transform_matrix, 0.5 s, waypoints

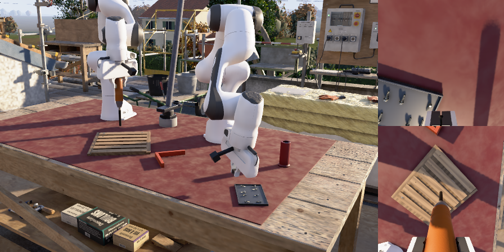R 419 42 1049, 0 1 -100, 99 -12 0, 34. L 510 664 821, -4 -19 -98, -56 -81 18, 2. Camera 1625 1195 1341, -80 -52 -28, -55 84 1
right matrix: 0.121 0.993 -0.001 0.419 0.993 -0.121 0.011 0.042 0.011 -0.002 -1.000 1.049; gripper: 0.034
left matrix: 0.828 -0.559 -0.040 0.510 -0.556 -0.809 -0.191 0.664 0.074 0.181 -0.981 0.821; gripper: 0.002

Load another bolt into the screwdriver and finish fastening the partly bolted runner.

right matrix: 0.152 0.988 0.005 0.440 0.988 -0.152 0.014 0.147 0.015 0.003 -1.000 1.091; gripper: 0.025
left matrix: 0.989 -0.114 -0.091 0.496 -0.144 -0.875 -0.462 0.560 -0.027 0.470 -0.882 0.836; gripper: 0.000
